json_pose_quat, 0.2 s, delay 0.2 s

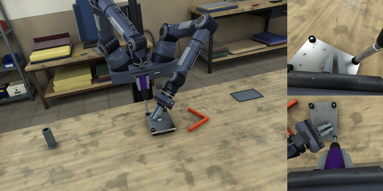R 472 -89 195, 1 0 -100, 0 -100 0, 32. L 529 -66 45, 25 -68 -69, -94 -35 0, 9. Base. Camera 1398 -246 688, -85 14 -50, 23 97 -12
{"right": {"position": [0.472, -0.089, 0.195], "rotation": [0.001, -1.000, 0.000, -0.007], "gripper": 0.032}, "left": {"position": [0.529, -0.066, 0.045], "rotation": [0.224, 0.755, -0.526, 0.322], "gripper": 0.009}, "base": [0.000, 0.000, 0.000]}

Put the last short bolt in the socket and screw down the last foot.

{"right": {"position": [0.470, -0.089, 0.190], "rotation": [0.002, -1.000, -0.001, -0.003], "gripper": 0.000}, "left": {"position": [0.529, -0.066, 0.044], "gripper": 0.010}}
